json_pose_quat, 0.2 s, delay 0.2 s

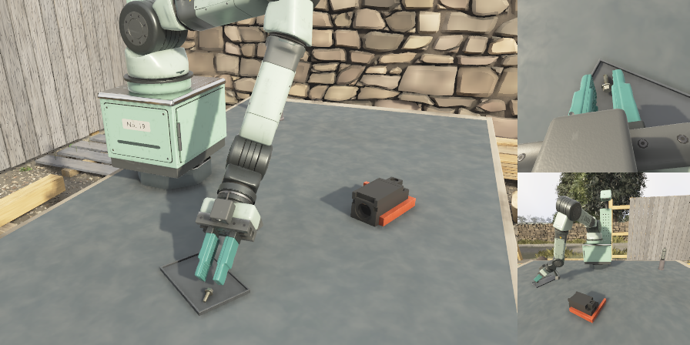R 331 -402 40, 4 -79 -61, -100 -5 -1, 22. Camera 638 -919 476, -36 84 -40, 92 39 -1
{"arm": {"position": [0.331, -0.402, 0.040], "rotation": [0.303, 0.647, -0.621, 0.322], "gripper": 0.022}}

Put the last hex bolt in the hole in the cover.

{"arm": {"position": [0.331, -0.411, 0.026], "rotation": [0.309, 0.643, -0.631, 0.305]}}
